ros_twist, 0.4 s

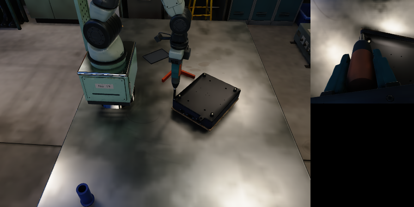R 294 -75 222, -1 0 -100, 26 97 0, 37. Camera 266 -872 831, -5 70 -71, 100 7 -1

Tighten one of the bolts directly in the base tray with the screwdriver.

twist: {linear: {x: -0.002, y: 0.000, z: 0.002}, angular: {x: 0.00, y: 0.00, z: 0.00}}
gripper: {position: 0.000}
